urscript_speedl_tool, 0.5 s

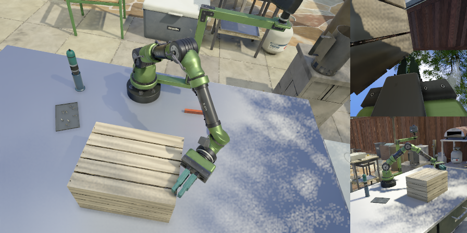R 86 629 243, -61 10 -79, 79 0 -61, 11. Camera 840, 9 77 63, 99 -12 0

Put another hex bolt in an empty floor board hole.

speedl(in_tool([-0.036, -0.029, 0.015, 0.05, 0.07, 0.03]), a=5)
rq_move(226)
